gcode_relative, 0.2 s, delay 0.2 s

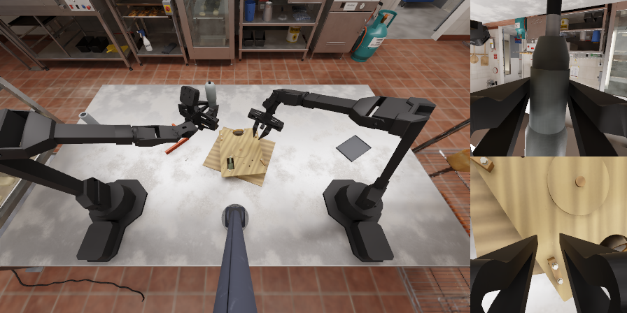R 342 -100 843, -20 28 -94, 37 91 20, 20. L 368 81 1001, 85 -49 -19, 50 87 1, 29. Head 0 60. Camera -93 0 1412, 50 0 -87, 0 -100 0

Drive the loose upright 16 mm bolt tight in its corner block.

T1 G91 G1 X8.7 Y0.5 Z2.7 A-4.2 B-3.3 C4.6 S20.0
T2 G91 G1 X0.0 Y0.0 Z0.0 A0.0 B0.0 C0.0 S19.2
